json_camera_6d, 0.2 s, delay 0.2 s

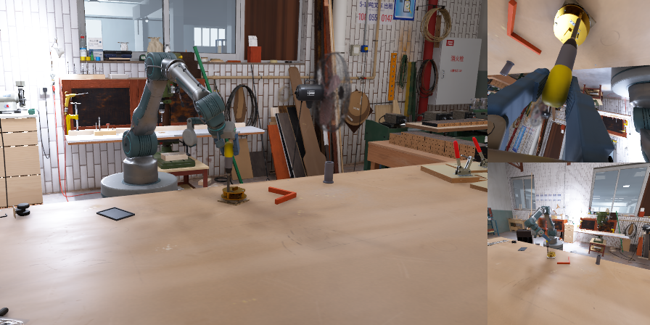R -69 -44 1738, 17 58 80, -97 -3 22, 33. Base. Camera 534, 1 -98 -22
{"arm": {"position": [-0.069, -0.044, 1.738], "rotation": [-0.155, 0.816, -0.557, -0.974, -0.031, 0.225], "gripper": 0.033}, "base": [0.000, 0.000, 0.000]}

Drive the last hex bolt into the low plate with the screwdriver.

{"arm": {"position": [-0.069, -0.043, 1.738], "rotation": [-0.158, 0.814, -0.559, -0.974, -0.034, 0.226], "gripper": 0.000}, "base": [0.000, 0.000, 0.000]}
